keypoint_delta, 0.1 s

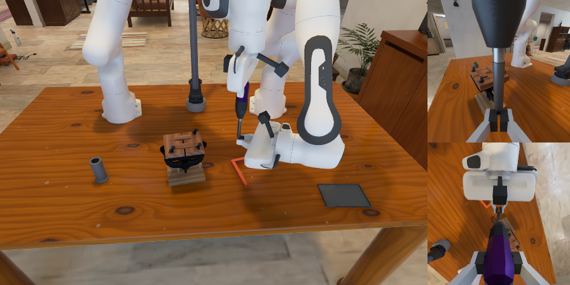R 83 313 621, 1 100 0, -33 0 -94, 32. L 93 487 617, -93 9 36, 36 0 93, 3. Camera 669, 1 63 78, 100 -1 0

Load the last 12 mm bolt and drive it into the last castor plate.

R500501499497501493503501510 L500499500504499513494499486
